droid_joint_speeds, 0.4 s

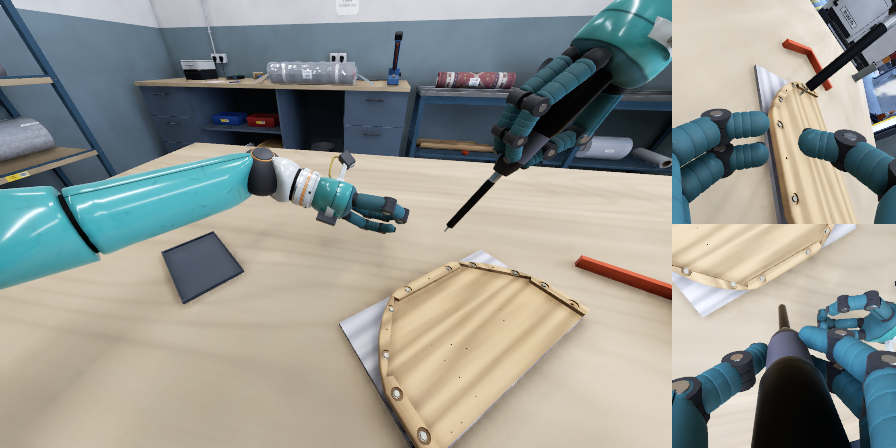R joints 87 61 -78 87 114 -68 -68, 509 -149 208, -3 41 -91, -31 87 39, 19, tips 0 -18 145, 12 18 147, -12 18 146. L joints 43 25 -34 69 110 -56 56, 507 -25 85, 7 -95 -31, -67 -28 68, 18, tips 0 18 130, 12 -17 131, -12 -17 131. Torso joints 486. Base. Head 12 36. Camera 194 18 298, 79 16 -59, 20 -98 0

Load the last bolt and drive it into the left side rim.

[0.10, 0.37, -0.18, 0.38, -0.30, -0.26, -0.18, 0.97, 0.000, 0.000, 0.000, 0.000, 0.000, 0.000, 0.000, 0.000, 0.000, -0.09, 0.09, -0.35, 1.02, -1.02, 0.89, 0.71, 0.72, 0.000, 0.010, 0.000, 0.000, -0.010, 0.000, 0.000, -0.010, 0.000, -0.002, 0.000, 0.000, 0.000, 0.00, 0.00]
